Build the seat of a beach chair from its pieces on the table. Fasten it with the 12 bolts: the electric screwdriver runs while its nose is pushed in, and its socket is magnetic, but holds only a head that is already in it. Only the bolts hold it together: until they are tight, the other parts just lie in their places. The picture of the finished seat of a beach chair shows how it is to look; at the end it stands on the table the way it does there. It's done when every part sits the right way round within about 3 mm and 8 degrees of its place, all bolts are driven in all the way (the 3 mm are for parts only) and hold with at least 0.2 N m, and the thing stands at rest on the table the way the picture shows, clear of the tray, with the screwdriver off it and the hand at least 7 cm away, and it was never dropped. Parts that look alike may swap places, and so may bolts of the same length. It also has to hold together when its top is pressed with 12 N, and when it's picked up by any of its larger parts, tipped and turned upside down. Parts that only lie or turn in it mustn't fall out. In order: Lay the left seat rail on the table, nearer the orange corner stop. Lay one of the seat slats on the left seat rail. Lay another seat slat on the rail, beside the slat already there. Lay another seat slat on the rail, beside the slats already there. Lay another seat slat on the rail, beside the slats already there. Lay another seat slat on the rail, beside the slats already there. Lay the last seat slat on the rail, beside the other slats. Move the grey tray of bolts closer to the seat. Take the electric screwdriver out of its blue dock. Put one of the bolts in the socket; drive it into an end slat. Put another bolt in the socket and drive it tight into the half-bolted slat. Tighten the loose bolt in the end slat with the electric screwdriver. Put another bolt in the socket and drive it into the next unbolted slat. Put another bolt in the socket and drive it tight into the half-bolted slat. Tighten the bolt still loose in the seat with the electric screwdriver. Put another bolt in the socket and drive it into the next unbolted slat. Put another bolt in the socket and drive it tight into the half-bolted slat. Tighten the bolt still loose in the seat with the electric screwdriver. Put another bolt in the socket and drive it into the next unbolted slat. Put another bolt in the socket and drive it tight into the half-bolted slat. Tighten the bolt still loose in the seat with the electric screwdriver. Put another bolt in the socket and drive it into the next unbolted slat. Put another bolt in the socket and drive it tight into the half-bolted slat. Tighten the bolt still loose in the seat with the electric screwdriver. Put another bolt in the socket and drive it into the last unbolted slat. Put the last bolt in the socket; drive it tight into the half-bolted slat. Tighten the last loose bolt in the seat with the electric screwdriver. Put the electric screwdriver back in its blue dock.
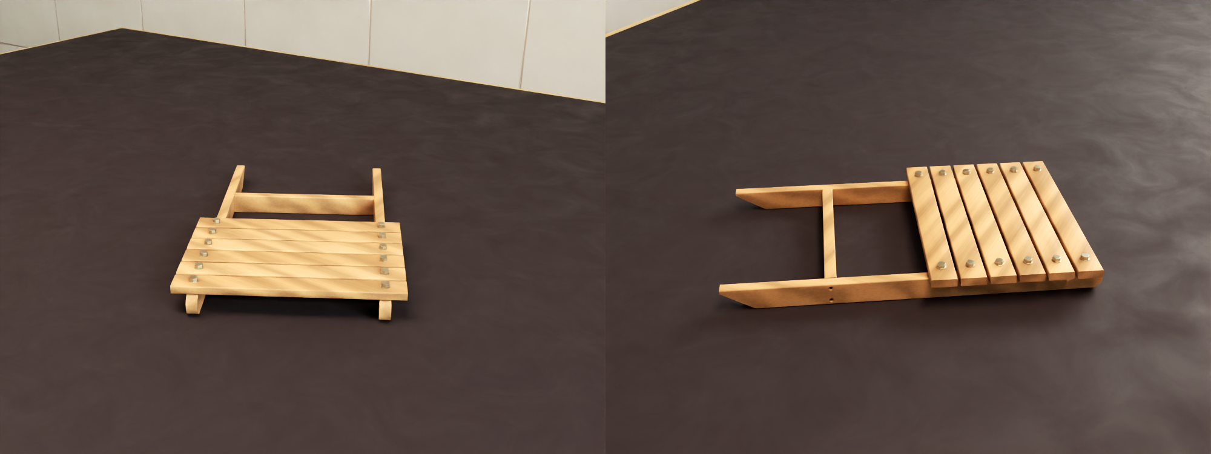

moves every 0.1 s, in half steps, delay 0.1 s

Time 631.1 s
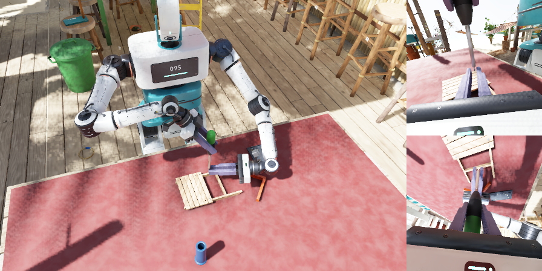C546 R514732462563577491514500599035e398694457 L509768461401514503503500600014e567733529

R478500485500506500500
R474504466500512500500
R483514443500518500500 L500502500
R492524422500522500500 L499502498500500496497
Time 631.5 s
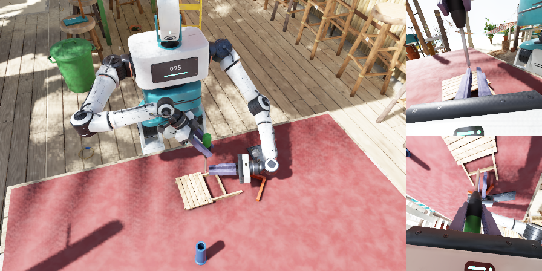C546 R510733456563577487520500598035e393694457 L509769461401514503503500600014e567733529

R499536419500518500500e503510501 L497508495503496485500
R501544424500510500500 L494516489506488469490
R502544437 L491526484507482455500
R500544454 L490532478508474443500e554460527
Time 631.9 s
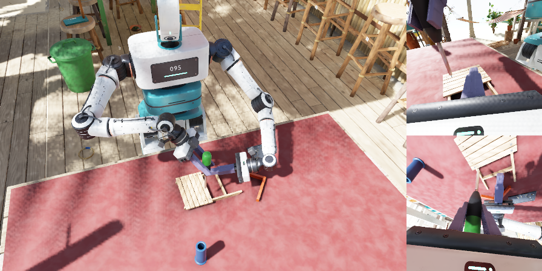C546 R510742439561577481530499595035e393697458 L508771459405531498497496600000e571731532

R499536473 L491534475505470443500
R499522489 L492532477503470448500
R501508497 L489532481500474463500
R500500500 L485534485499482478500
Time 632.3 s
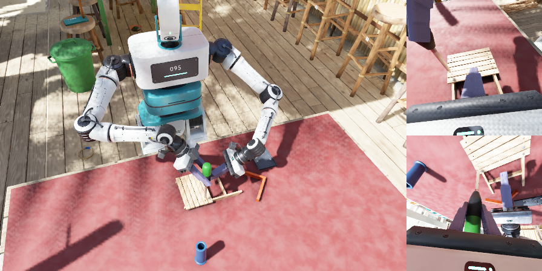C546 R510749434561577481530500595035e394701458 L505778454427566482474498597000e580723536

L486534492500492488500
L488530495
L495526498
L499520503
